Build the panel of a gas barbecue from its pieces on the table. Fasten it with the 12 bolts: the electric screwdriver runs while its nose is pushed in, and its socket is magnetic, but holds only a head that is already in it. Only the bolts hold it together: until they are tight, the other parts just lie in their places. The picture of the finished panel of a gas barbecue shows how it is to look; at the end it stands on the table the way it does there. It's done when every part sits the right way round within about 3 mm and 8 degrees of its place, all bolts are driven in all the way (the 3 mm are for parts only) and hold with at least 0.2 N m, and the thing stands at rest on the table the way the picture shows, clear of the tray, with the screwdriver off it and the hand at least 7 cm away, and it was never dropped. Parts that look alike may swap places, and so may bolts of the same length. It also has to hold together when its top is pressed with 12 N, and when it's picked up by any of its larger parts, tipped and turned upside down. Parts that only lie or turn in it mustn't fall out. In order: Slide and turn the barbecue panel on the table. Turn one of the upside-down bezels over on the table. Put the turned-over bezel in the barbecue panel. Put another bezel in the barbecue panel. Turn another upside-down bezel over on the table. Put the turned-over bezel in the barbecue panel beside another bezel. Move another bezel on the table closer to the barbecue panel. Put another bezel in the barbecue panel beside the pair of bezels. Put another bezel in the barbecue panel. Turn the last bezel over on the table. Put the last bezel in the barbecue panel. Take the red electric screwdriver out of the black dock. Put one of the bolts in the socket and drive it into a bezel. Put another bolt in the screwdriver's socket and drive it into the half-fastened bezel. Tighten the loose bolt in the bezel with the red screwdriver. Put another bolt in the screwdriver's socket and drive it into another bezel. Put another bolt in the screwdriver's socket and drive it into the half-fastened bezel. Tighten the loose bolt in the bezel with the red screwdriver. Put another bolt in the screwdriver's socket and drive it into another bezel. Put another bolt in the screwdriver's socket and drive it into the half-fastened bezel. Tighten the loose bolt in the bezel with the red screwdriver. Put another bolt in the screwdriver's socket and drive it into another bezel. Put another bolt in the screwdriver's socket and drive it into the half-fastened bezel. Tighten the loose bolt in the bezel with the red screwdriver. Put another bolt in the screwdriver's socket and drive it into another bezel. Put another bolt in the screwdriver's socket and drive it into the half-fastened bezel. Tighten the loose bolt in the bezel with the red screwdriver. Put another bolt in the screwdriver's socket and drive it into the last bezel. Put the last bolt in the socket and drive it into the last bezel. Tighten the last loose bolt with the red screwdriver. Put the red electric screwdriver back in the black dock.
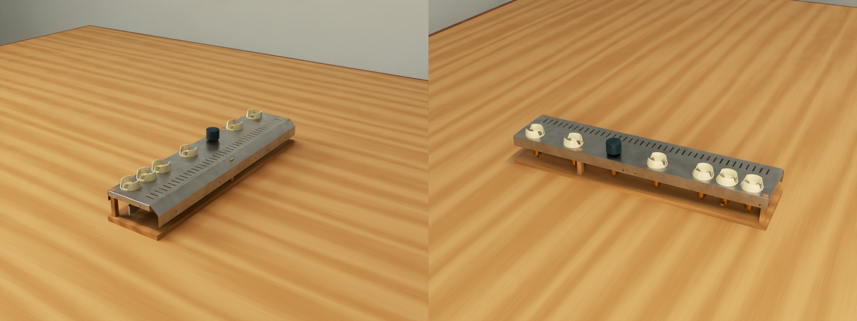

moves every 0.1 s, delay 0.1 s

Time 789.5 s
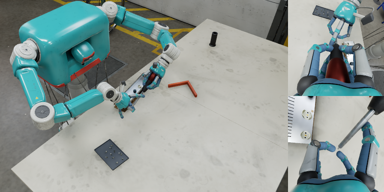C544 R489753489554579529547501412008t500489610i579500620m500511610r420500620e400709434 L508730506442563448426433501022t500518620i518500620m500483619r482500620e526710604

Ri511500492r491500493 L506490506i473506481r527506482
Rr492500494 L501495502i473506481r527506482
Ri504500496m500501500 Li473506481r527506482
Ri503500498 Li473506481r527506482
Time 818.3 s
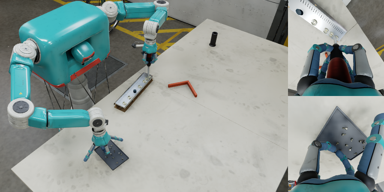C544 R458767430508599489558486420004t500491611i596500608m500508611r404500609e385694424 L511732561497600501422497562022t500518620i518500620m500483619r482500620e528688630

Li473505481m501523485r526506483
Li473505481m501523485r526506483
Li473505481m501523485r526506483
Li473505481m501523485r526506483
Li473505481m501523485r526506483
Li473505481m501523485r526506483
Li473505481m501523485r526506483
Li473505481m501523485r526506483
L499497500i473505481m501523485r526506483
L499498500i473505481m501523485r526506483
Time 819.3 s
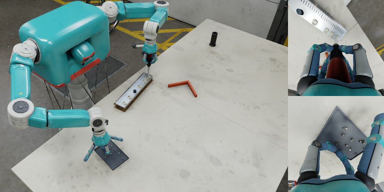C544 R458767430508599489558486420004t500491611i596500608m500508611r404500609e385694424 L511732560497600501422497562022t500518620i518500620m500483619r482500620e528689629

Li473505481m501523485r526506483
L499499500i473505481m501523485r526506483
Li473505481m501523485r526506483
Li473505481m501523485r526506483
Li473505481m501523485r526506483
Li473505481m501523485r526506483
Li473505481m501523485r526506483
Li473505481m501523485r526506483
Li473505481m501523485r526506483
Li473505481m501523485r526506483
Li473505481m501523485r526506483
Li473505481m501523485r526506483
Li473505481m501523485r526506483
Li473505481m501523485r526506483
Li473505481m501523485r526506483
Li473505481m501523485r526506483
Li473505481m501523485r526506483
Li473505481m501523485r526506483
Li473505481m501523485r526506483
Li473505481m501523485r526506483
Li473505481m501523485r526506483
Li473505481m501523485r526506483
Lt500481488i473505481m501523485r526506483
Li473505481m501523485r526506483
Li473505481m501523485r526506483
Li473505481m501523485r526506483
Li473505481m501523485r526506483
Li473505482m501523486r526506483
Li473505482m501523486r526506483
Li473505481m501523485r526506483
Li473505481m501523485r526506483
Li473505482m501523486r526506483
Li473505482m501523486r526506483
Li473505482m501523486r526506483
Li473505481m501523485r526506483
Li473505481m501523485r526506483
Li473505482m501523486r526506483
Li473505482m501523486r526506483
Li473505482m501523486r526506483
Li473505482m501523486r526506483
Li473505482m501523486r526506483
Li473505482m501523486r526506483
L499501500i473505482m501523486r526506483
L499502500i473505482m501523486r526506483
L499503500i473505482m501523486r526506483
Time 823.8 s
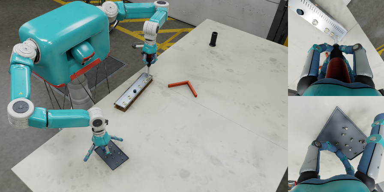C544 R458767430508599489558486420004t500491611i596500608m500508611r404500609e385694424 L511733560497600502422497562022t500518620i517500620m500483619r482500620e528689629

Li473505482m501523486r526506483
Li473505482m501523486r526506483
Li473505482m501523486r526506483
Li473505482m501523485r526506483
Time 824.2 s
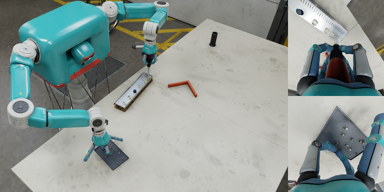C544 R458767430508599489558486420004t500491611i596500608m500508611r404500609e385694424 L511733560497600502422497562022t500518620i517500620m500483619r482500620e528689629

Li473505482m501523485r526506483
Lt500481489i473505482m501523486r526506483
Li473505482m501523486r526506483
Li473505482m501523486r526506483
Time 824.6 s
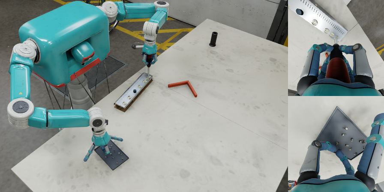C544 R458767430508599489558486420004t500491611i596500608m500508611r404500609e385694424 L511733560497600502422497562022t500518620i517500620m500483619r482500620e528689629

Li473505482m501523486r526506483
Li473505482m501523486r526506483
Li473505482m501523486r526506483
Li473505482r526506483
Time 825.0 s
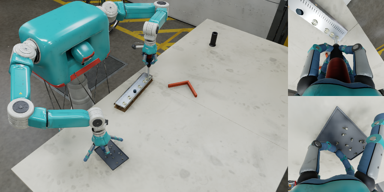C544 R458767430508599489558486420004t500491611i596500608m500508611r404500609e385694424 L511733560497600502422497562022t500518620i517500620m500483619r482500620e528689629

Li473505482r526506483
Li473505482r526506483
Li473505482r526506483
Li473505482r526505483
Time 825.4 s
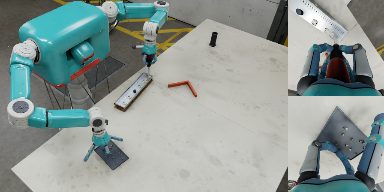C544 R458767430508599489558486420004t500491611i596500608m500508611r404500609e385694424 L511733560497600502422497562022t500518620i517500620m500483619r482500620e528689629

Li473505482r526505483
Li473505482r526505483
Li473505482r526505483
L499499501i473505482r526505483
L499498501i473505482r526505483
Li473505482r526505483
Li473505482r526505483
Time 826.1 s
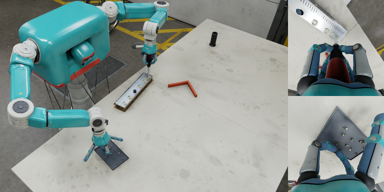C544 R458767430508599489558486420004t500491611i596500608m500508611r404500609e385694424 L511733560497600502422497562022t500518620i517500620m500483619r482500620e528689629

Li473505482r526505483
Li473505482r526505483
Li473505482r526505483
Li473505482r526505483
Li473505482r526505483
Li473505482r526505483
Li473505482r526505483
Li473505482r526505483
Li473505482r526505483
Li473505482r526505483
Li473505482r526505483
Li473505482r526505483
Li473505482r526505483
Li473505482r526505483
Li473505482m501523485r526505483
Li473505482m501523485r526505483
Li473505482r526505483
Li473505482r526505483
Li473505482r526505483
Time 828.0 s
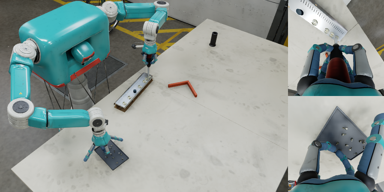C544 R458767430508599489558486420004t500491611i596500608m500508611r404500609e385694424 L511733560497600501422497562022t500518620i517500620m500483619r482500620e528689629

Li473505482r526505483
Li473505482r526505483
Li473505482r526505483
Li473505482r526505483
Li473505482r526505483
Li473505482r526505483
Li473505482r526505483
Li473505482r526505483
Li473505482r526505483
Li473505482r526505483
Li473505482r526505483
Li473505482r526505483
Li473505482r526505483
Li473505482r526505483
Li473505482r526505483
Li473505482r526505483
Li473505482r526505483
Li473505482r526505483
Li473505482r526505483
Li473505482r526505483
Li473505482r526505483
Li473505482r526505483
Li473505482r526505483
Li473505482r526505483
Li473505482r526505483
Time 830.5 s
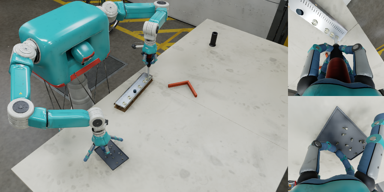C544 R458767430508599489558486420004t500491611i596500608m500508611r404500609e385694424 L511733560497600501422497562022t500518620i517500620m500483619r482500620e528689629

Li473505482r526505483
Li473505482r526505483
Li473505482r526505483
Li473505482r526505483
Li473505482r526505483
Li474505482r526505483
Li474505482r526505483
Li473505482m501523485r526505482
Li473505482m501523485r526505482
Li473505482m501523485r526505483
Li473505482m501523485r526505483
Li473505482m501523485r526505483
Li473505482m501523485r526505483
Li473505482m501523485r526505483
Li473505482m501523485r526505483
Li473505482m501523485r526505483
Li473505482m501523485r526505483
Li473505482m501523485r526505483
Li473505482m501523485r526505483
Li473505482m501523485r526505483
Li473505482m501523485r526505483
Li473505482m501523485r526505483
Li473505482m501523485r526505483
Li473505482m501523485r526505483
Li474505482m501523485r526505483
Li474505482m501523485r526505483
Li473505482m501523485r526505483
Li473505482m501523485r526505483
Li473505482m501523485r526505483
Li474505482m501523485r526505483
Li474505482m501523485r526505483
Li473505482m501523485r526505483
Li473505482m501523485r526505483
Li473505482m501523485r526505483
Li474505482m501523485r526505483
Li474505482m501523485r526505483
Li473505482m501523485r526505483
Li473505482m501523485r526505483
Li474505482m501523485r526505483
Li474505482m501523485r526505483
Li474505482m501523485r526505483
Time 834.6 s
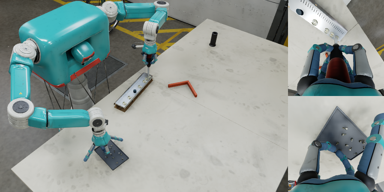C544 R458767430508599489558486420004t500491611i596500608m500508611r404500609e385694424 L511733560497600501422497562022t500518620i517500620m500483619r482500620e528689629

Li473505482m501523485r526505483
Li473505482m501523485r526505483
Li474505482m501523485r526505483
Li474505482m501523485r526505483
Li474505482m501523485r526505483
Li473505482m501523485r526505483
Li473505482m501523485r526505483
Li474505482m501523485r526505483
Li474505482m501523485r526505483
Li474505482m501523485r526505483
Li474505482m501523485r526505483
Li474505482m501523485r526505483
Li474505482m501523485r526505483
Li474505482m501523485r526505483
Li474505482m501523485r526505483
Li474505482m501523485r526505483
Li474505482m501523485r526505483
Li474505482m501523485r526505483
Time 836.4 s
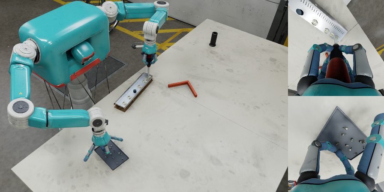C544 R458767430508599489558486420004t500491611i596500608m500508611r404500609e385694424 L511733560497600501422497562022t500518620i518500620m500483619r482500620e528689629

Li474505482m501523485r526505483
Li474505482m501523485r526505483
Li474505482m501523485r526505483
Li474505482m501523485r526505483
Li474505482m501523485r526505483
Li474505482m501523485r526505483
Li474505482m501523485r526505483
R500500500500496500500 L500499500i474505482m501523485r526505483
R500503499500492500500 L500499501499500500500i474505482m501523485r526505483
R500505499500489500500 L502499502498500502500i473505482m501523485r526505483
R501505499500488500500 L504500504496500504500i474505482m501523485r526505483
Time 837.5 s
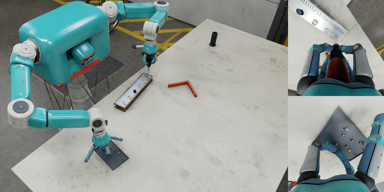C544 R458768430509599489563486423004t500491611i596500608m500508611r404500609e385694424 L511733560497600501422497562022t500518620i518500620m500483619r482500620e528689629

R501506499500492500500 L506500507494500506500i474505482m501523485r526505483
R500507500 L509501509492500509500i474505482m501523485r526505483
R499506500 L510501510491500510500i473505482m501523485r526505483
R499504500 L510502510491500510500i474505482m501523485r526505483
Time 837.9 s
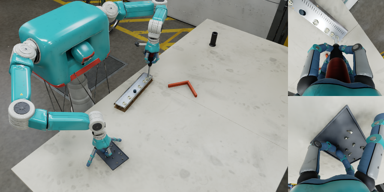C544 R458772430510599490571486431004t500491611i596500608m500508611r404500609e385696424 L513733562488599493422495563022t500518620i518500620m500483619r482500620e525688638

R500502501 L510503510491500510500i473505482m501523485r526505483
R502501503 L511504509491500510500i473505482m501523485r526505483
R503501504 L510504508493500509500i473505482m501523485r526505483
R503501505t500498503 L507503506494500507500i473505482m501523485r526505483
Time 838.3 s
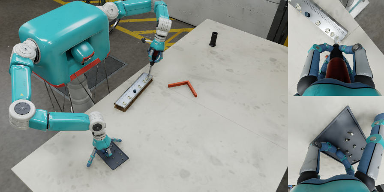C544 R458772430510599490571486431002t500493609i596500608m500508611r404500609e385696425 L518734566474594480423492564022t500518620i518500620m500483619r482500620e520687648

R502501505500496500500t500497504m500501501 L504502504496500504500i473505482m501523485r526505483
R500501504501490501500 L501501502498500502500i473505482m501523485r526505483
R498501503501487501500 Li473505482m501523485r526505483
R497501502501486501500t500495505 L500499500i473505482m501523485r526505483
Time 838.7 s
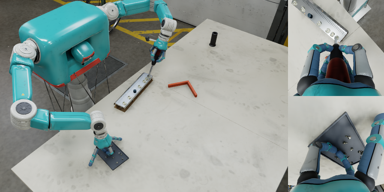C544 R459772432510599491576487436001t500494609i596500608m500508611r404500609e386696425 L520735568467591474424490564022t500518620i518500620m500483619r482500620e518687651

R497501502502486503500m500501501 L500496500i473505482m501523485r526505483
R497502502502486504500t500494505m500501501 L500493500i473505482m501523485r526505483
R498502502502486504500t500494505 L501488501i473505482m501523485r526505483
R497501502502486504500 L501483502i473505482m501523485r526505483
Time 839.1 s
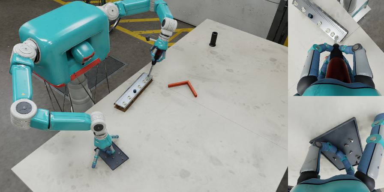C544 R459772432508600496588490453002t500493610i596500608m500509611r404500609e387696425 L520735568467591474424490564022t500518620i518500620m500483619r482500620e518687651

R497501502502486505500t500493505 L502479499499500501500i473505482m501523485r526505483
R497502502502486506500 L503477495i473505482m501523485r526505483
R498506502501490505500 L502478486498500503500i473505482m501523485r526505483e507498489
R497511503501496503500t500497503m500499500 L500480477496500505500i473505482m501523485r526505483
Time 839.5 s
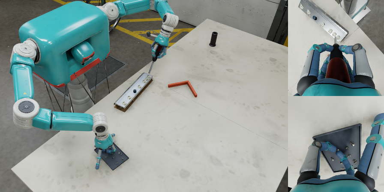C544 R459772433502600500596498472004t500491611i596500608m500509611r404500609e389695425 L521727567466590474424490564022t500518620i518500620m500483619r482500620e519684651

R497512503t500503502m500496501 L500483470495500506500i473505482m501523485r526505483
R497512503t500503501 L501486465494500506500i473505482m501523485r526505483
R498511503t500502502m500498502 L501488461493500507500i473505482m501523485r526505483
Rt500500501i499500501m500499500 L501490459493500507500i474505482m501523485r526505483
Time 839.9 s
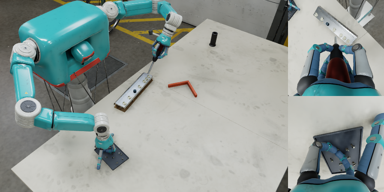C544 R459773433500600500597500476000t500494609i596500608m500505609r404500609e390696426 L521720555459585467425488565022t500518620i517500620m500483619r482500620e524688641

R498511504t500503498i495500504m500494496r503500502 L500491459494500507500i474505482m501523485r526505483
Rt500506496m500490492r506500505 L499492459494500507500i473505482m501523485r526505483
R498510505i495500504 L498495459493500507500i473505482m501523485r526505483
R498509505i495500504m500490494r505500504 L498497460493499508500i474505482m501523485r526505483
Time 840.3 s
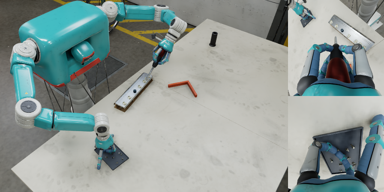C544 R459773433500600500597500476000t500494607i593500611m500505607r406500611e391696426 L521717537449576460426486566022t500518620i518500620m500483619r482500620e528694626

R498509506r505500504 L499498463493499507500i474505482m501523485r526505483
Ri495500504 L499499467494500506500i474505482m501523485r526505483
R498509506i495500504r505500504 L499499475496500504500i474505482m501523485r526505483
R498509506i495500504 L499499484497500502500i474505482m501523485r526505483
